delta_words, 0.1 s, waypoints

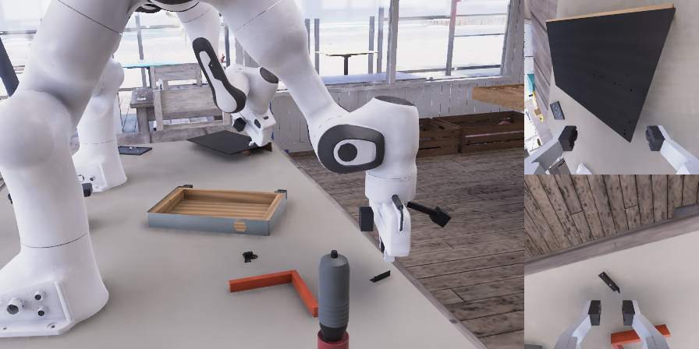R 220 423 820, 0 100 0, -6 0 -100, 24. L -81 391 1692, -35 78 52, 59 62 -52, 77. Camera 486, -1 31 95, 100 4 0

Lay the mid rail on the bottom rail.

R right 0 L right 1 down 3 tipaway 0
